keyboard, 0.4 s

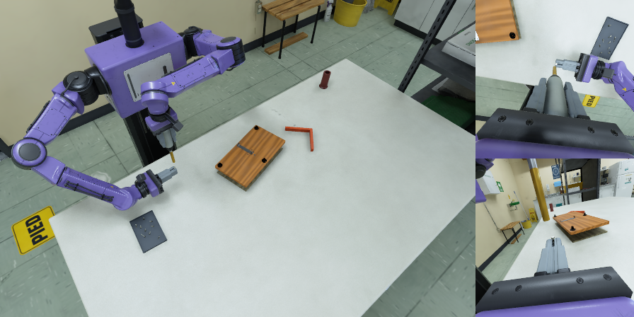R -255 984 689, 78 4 63, 63 1 -78, 3. L -247 808 700, 1 100 0, -79 1 -61, 32. Base. Camera 1088, 0 79 61, 100 0 0

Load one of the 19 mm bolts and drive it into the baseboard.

R> r1 w1 z3 L> s1 x32
